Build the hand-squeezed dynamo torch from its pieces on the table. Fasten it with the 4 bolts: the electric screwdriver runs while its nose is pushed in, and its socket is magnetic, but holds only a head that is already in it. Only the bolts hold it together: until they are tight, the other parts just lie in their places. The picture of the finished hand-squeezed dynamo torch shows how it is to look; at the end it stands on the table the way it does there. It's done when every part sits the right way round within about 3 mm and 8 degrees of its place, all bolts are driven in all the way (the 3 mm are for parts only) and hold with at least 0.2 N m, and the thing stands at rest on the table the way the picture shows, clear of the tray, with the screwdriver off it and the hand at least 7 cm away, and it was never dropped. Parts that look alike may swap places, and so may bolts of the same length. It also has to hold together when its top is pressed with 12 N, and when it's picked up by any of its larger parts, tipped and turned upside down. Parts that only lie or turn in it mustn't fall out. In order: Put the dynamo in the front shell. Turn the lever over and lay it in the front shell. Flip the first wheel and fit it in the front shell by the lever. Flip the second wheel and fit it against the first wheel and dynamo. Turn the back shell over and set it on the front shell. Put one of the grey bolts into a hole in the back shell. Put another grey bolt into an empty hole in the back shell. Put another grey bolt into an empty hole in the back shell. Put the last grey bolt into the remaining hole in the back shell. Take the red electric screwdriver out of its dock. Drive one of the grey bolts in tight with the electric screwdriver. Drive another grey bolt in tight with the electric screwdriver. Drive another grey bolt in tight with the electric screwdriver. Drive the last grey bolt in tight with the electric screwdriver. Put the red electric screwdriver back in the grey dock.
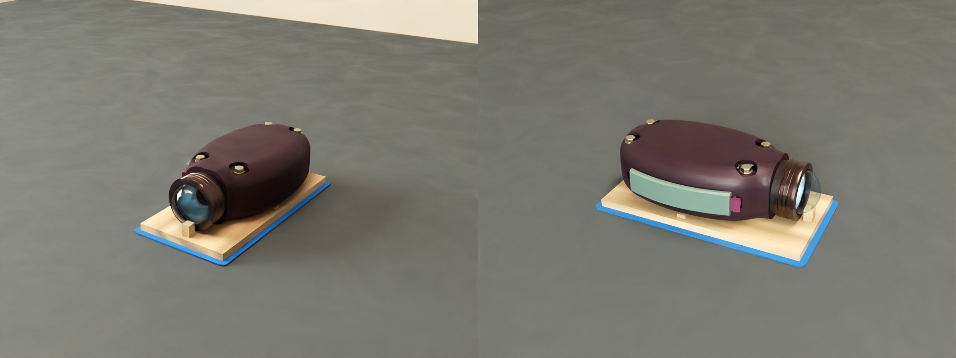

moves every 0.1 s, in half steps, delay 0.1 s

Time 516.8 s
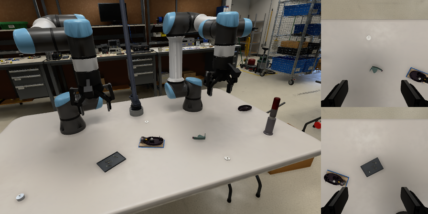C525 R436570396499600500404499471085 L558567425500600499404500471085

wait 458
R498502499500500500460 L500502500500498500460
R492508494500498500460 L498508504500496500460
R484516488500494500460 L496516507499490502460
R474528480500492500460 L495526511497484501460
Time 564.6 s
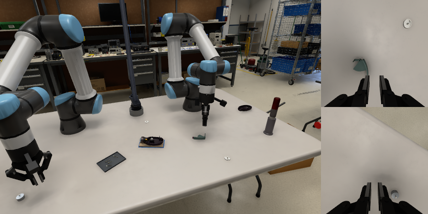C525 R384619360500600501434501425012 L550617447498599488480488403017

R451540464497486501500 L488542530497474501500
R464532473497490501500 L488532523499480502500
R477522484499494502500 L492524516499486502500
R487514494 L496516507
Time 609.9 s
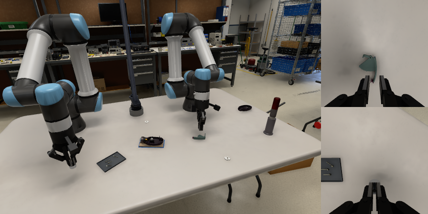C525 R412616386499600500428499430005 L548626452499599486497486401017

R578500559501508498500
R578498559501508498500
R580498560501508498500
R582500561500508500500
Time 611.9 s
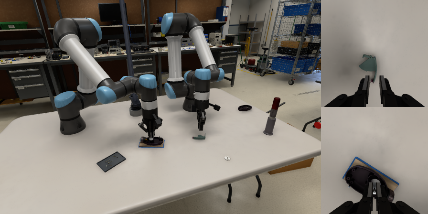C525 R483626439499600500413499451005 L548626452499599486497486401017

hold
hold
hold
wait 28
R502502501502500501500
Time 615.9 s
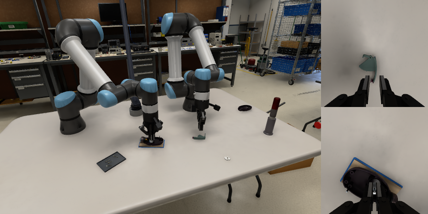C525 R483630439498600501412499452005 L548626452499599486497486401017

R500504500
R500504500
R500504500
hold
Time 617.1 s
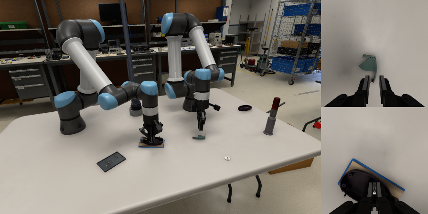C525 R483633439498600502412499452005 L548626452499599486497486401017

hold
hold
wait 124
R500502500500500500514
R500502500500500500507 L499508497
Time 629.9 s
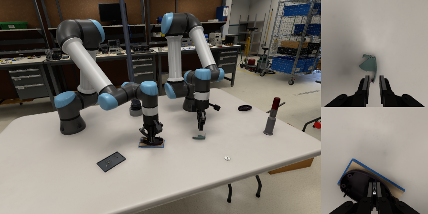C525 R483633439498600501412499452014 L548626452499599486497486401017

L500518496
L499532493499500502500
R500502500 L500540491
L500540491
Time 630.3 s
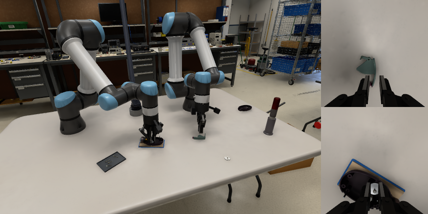C525 R483633439498600501412499452013 L548632451498599486497486401018

R500500500 L501534494
R500494500 L500524496
R500484500 L499512497
R500470500 L501506498
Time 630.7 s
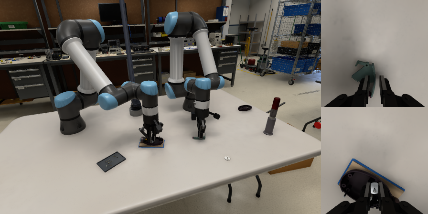C525 R483632439498600501412499452013 L548637450498599486497486401018

R500462500
R500466500 L500502500
R501478498
R500490500
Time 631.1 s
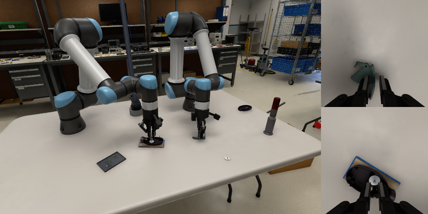C525 R483625439498600501412499452013 L548637449498599485497485401017

R500496500
hold
hold
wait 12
L500500500500500500482
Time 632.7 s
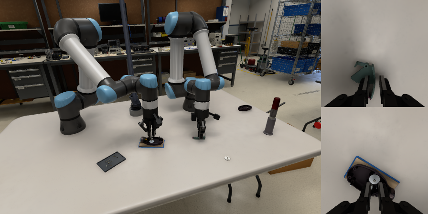C525 R483625439498600501412499452013 L548637450498599485497485401017

hold
hold
hold
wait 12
R500500500500500500507 L500498500
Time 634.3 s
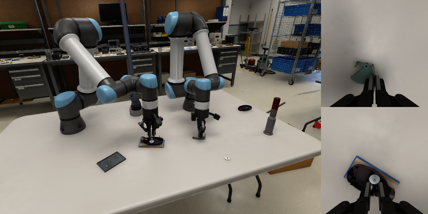C525 R483625439498600501412499452013 L548637450498599485497485401003

R501496503497502496500 L500494500
R503492504495504493500 L500488500
R504486506490506488500 L497478501502498501500
R506482510487508487500 L497470501505498503500
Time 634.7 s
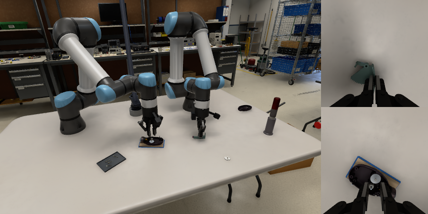C525 R483623440503600497411502455020 L548635450498599486497486401003

R507478512482512482500 L497464501510498507500
R509474513480514477500 L495464502515498510500
R510470516479514474500 L493464501519496512500
R510470516479516474500 L491466500524494514500
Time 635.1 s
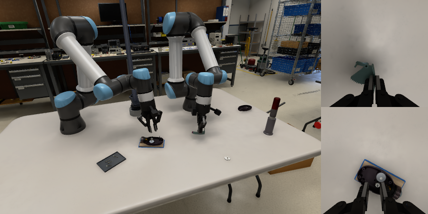C525 R485618443516598485408509461020 L547628450493600493499493400003

R512472517482516473500 L488466501529492519500
R512474517486514471500 L487468503530492520500
R513476518491514469500 L487470503529494519500
R513480520495514469500 L487470503529494519500
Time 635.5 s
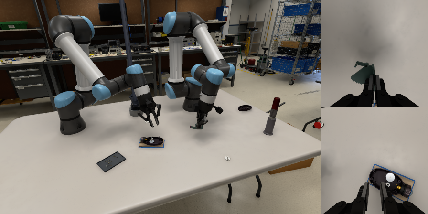C525 R488611447535589469408527471020 L544621450479597514504516401003

R513482520499512466500 L487468503530492520500
R512480521500512464500 L487468503532492520500
R512480521500512464500 L486470502531492518500
R513482522502512465500 L484472501532490516500
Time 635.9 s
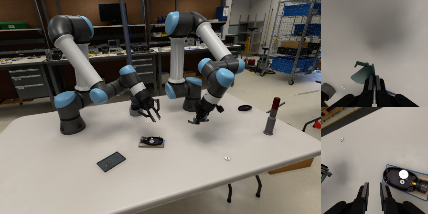C525 R490607451553577464415549480020 L541614451466588533507537407003

R513482522502512465500 L482474500532490516500
R513482522500512464500 L481476502532490516500
R514482521500512464500 L479478503531488513500
R514482521502512465500 L477478502534488512500
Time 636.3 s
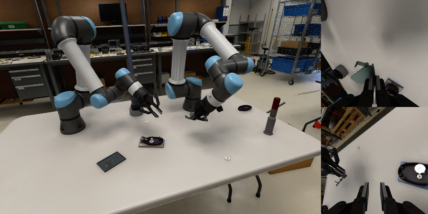C525 R493602456567562459429570488020 L537608452454575548509558419003

R514480521500512464500 L477476502533488514500
R514480521500512464500 L477476502531488513500
R513482520500512464500 L478478500531488513500
R513482520500512464500 L478478500533490514500
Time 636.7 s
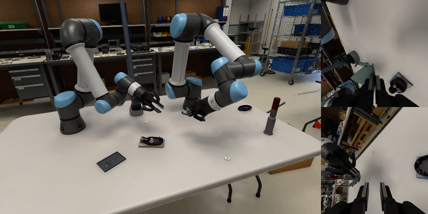C525 R495598461577543453449586494020 L532603452443558559510575435003

R513482520500512464500 L478476500533488514500
R513480518500512464500 L476476499531488513500
R513478520500512464500 L478476500531488513500
R513480520500512464500 L478476500534488512500
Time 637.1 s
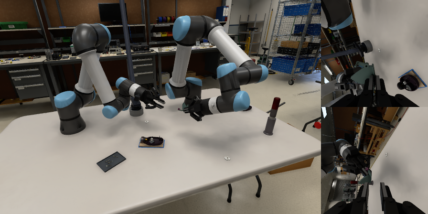C525 R497593465581523446472596498020 L527598452434538565507589455003

R513482518499512466500 L478474500531488513500
R517484515499512470500 L477476502531488513500
R521486506499510475500 L478476500531488513500
R523492498500506482500 L480478499530490512500
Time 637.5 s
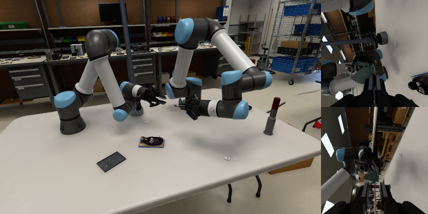C525 R501589468579505439493600500020 L522592452425516565501597477003

R522496491499504488500 L482482500524492510500
R521496488 L486486502521492508500
R517498488 L490492502514494507500
R512500493 L496494500509496504500
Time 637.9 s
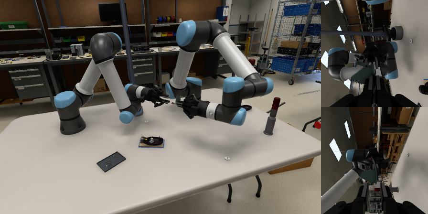C525 R505588466578501438498600500020 L519589453422503562497600491003

R506502496
L500500500
hold
hold
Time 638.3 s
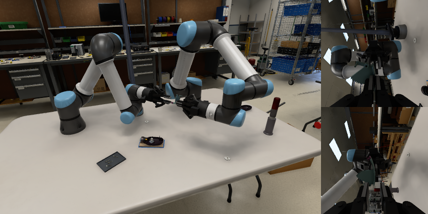C525 R506588465579501438498600500020 L518589453421500561496600494003

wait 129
R504500497
R510500494
R518500487
R522500482
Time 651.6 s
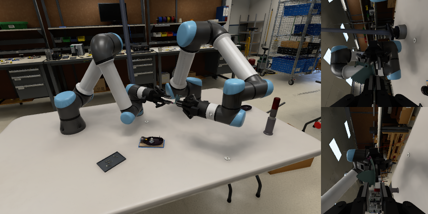C525 R507588464579501438498600500020 L518589453421501561496600493003

R523500480
R521502484500498500500
R517500488
R511500492
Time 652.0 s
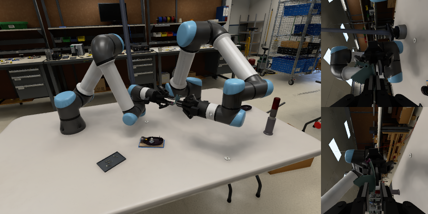C525 R512588460579501438498600500020 L518589453421501561496600493003

R505500494
R502502496500500500480
hold
R502500501
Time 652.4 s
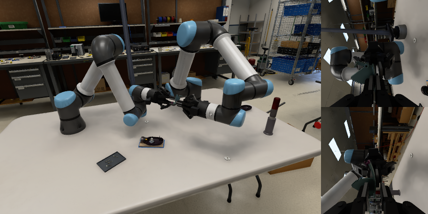C525 R513588459579501438498600500006 L518589453421501561496600493003

hold
hold
hold
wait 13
L498500499500500500514
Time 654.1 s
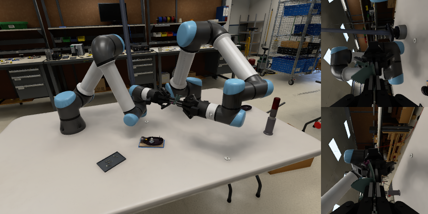C525 R513588459579501438498600500003 L519589453421500562495600493003

L498500499500500500512
hold
hold
R498500499 L502500501
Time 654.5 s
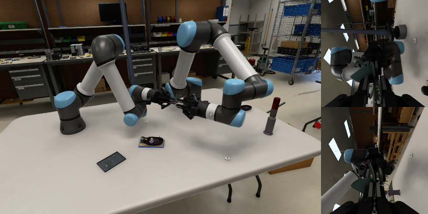C525 R513588460579501439498600500003 L518589453421500562495600493018

R496500503 L505500498
R493500505 L511500492
R488500510 L519500485
R482500513502500501500 L526502479
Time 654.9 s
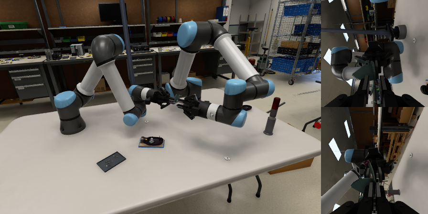C525 R512588461579501439498600500003 L521589451421501562496600493018

R478502513506502501500 L533504474498500499500
R478506509510506503500 L537504471495502497500
R479512505516508508500 L539508470492504494500
R484516501522510509500 L537514471488506492500
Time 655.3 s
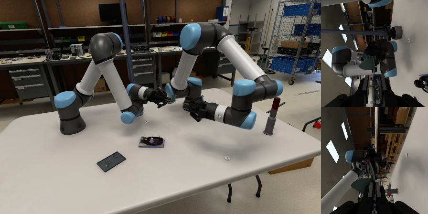C525 R507590463577508436496600507003 L529590445422505563498599490018

R487520496528512512500 L532520476483506489500
R486522493531512513500 L529522478478508487500
R484524492533512514500 L528524480474510485500
R484524492531514513500 L525526481472512484500
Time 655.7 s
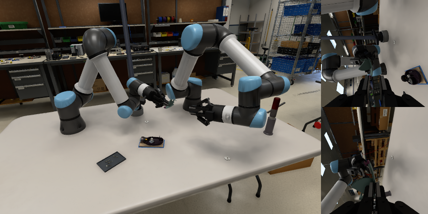C525 R505594462571525434491596526003 L535594440426519565505597477018

R486522493531514513500 L523526480473510482500
R486522493533514514500 L524524478473510482500
R487522491533512514500 L526524479473510482500
R487522491533512514500 L526524479473510482500
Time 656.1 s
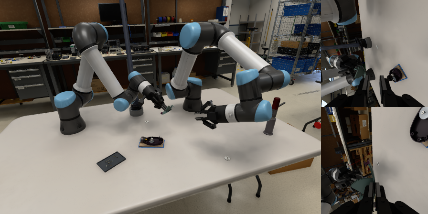C525 R501600459559549436486584552003 L541600435436543564515588455018

R487522491533512514500 L526526479473510482500
R487522491533514514500 L527526478472510484500
R486524493531514513500 L527526478472510484500
R486524493531512513500 L529524478471510481500
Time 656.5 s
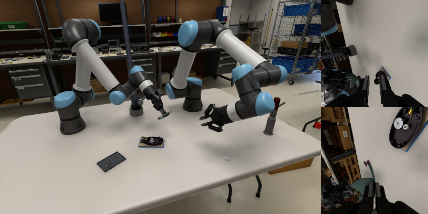C525 R498605457547569444485568571003 L547606430447562558521575438018

R488522492533512514500 L529526481471510481500
R488520492533514514500 L529526481473510482500
R486520493531514513500 L529526481473512482500
R486520493532512512500 L529524478471512481500
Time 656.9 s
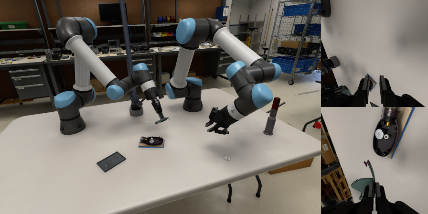C525 R496610455534584458487548587003 L554611426460578548524559423018

R486520493532512512500 L527524478471510481500
R486520493531514513500 L527524478473510482500
R486520493530516515500 L527524478470510483500
R487518494529518514500 L528524476471510481500
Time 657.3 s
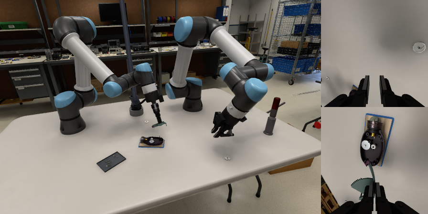C525 R492615454522595477494525597003 L560616420474591532523539411018

R487516494524520514500 L528524476473508482500
R486514493523522516500 L528522476471508481500
R487516491522522515500 L529520477472506480500
R488518492519520516500 L527518478474504480500
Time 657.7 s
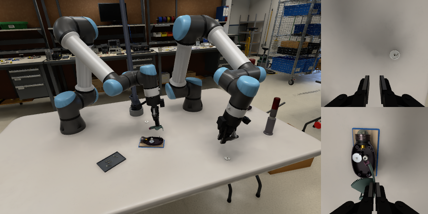C525 R490618452510599490506510599003 L565621416486597517522520405018

R491522496516518512500 L524520478478504482500
R493524496513514511500 L520522483481502484500
R496524498508508506500 L514522489486502488500
R498520499 L508518493490502493500
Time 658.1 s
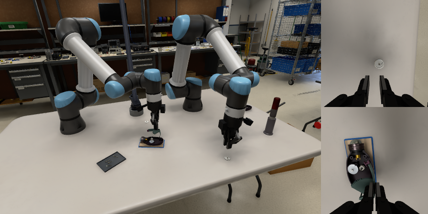C525 R488624451500600501518499598003 L570625411499600502521502402018

R498514499 L504514497
R500510500500500500500 L502510501
L500506500
hold
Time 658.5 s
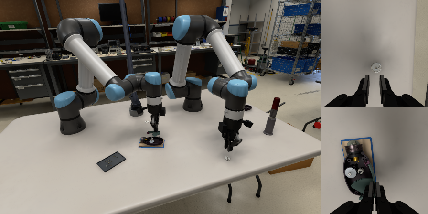C525 R488626451500600501518499598003 L571627411500600500521500402018

L500500500
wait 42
R498504499
R498508499
R498510499501500498500
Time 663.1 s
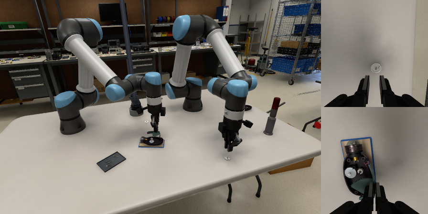C525 R488626451500600501518499598003 L571627411500600500521500402018

R500510500
hold
R500504500
R500502500
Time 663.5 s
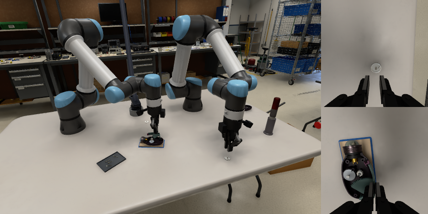C525 R487628451501600501518498598003 L571627411500600500521500402018

R500502500
R500502500
R500504500
R500506500
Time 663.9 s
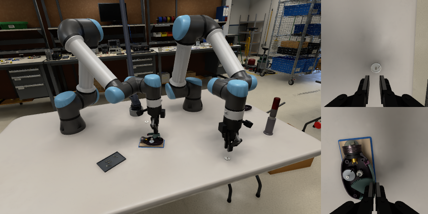C525 R487629451501600502518498598003 L571627411500600500521500402018

R500510500
R500510500
R500510500
R500508500
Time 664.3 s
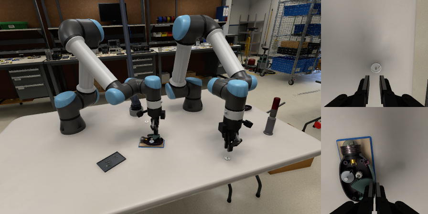C525 R488631451501600501518498598003 L571627411500600500521500402018

R500506500
hold
R500502500500502500500
hold
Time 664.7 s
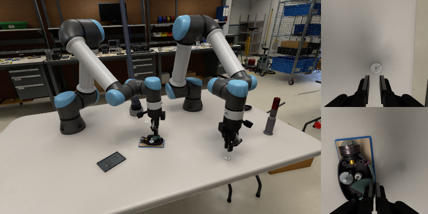C525 R488632451501600501518499598003 L571627411500600500521500402018

R500502500
R500504500
R500506500
R500504500
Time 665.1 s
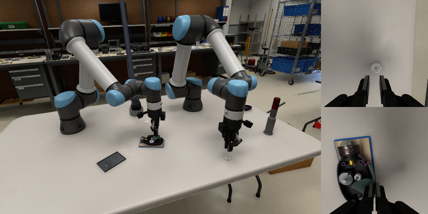C525 R488633451501600502519498598003 L571627411500600500521500402018

hold
hold
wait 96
R500502500500498500514 L500502500
R500502500500498500505 L500510500
